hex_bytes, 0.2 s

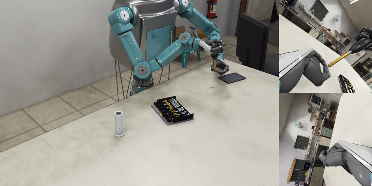R 431 506 1423, 95 -27 -13, -1 42 -91, 0, tips 36 63 103, 20 34 72, 5 34 71. L 415 694 1507, -69 14 -71, -72 -5 69, 0, tips 18 -41 105, 19 -53 107, 6 -45 63. Base. Camera 823, 0 48 88, 100 0 0

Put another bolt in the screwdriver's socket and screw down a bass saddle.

800800800800800800FFF8008008008008008008008008007FA7F6807800800800FFF800800800800800800800800800800800800
